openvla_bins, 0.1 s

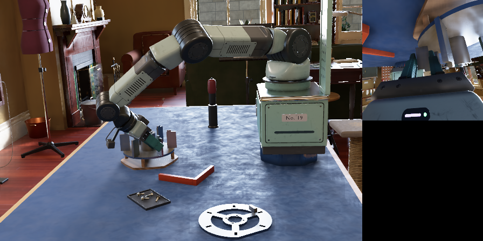R -85 82 1523, 63 56 53, -53 -18 83, 32. Camera 528, -5 -97 -25

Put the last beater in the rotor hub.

128 128 128 128 128 128 126
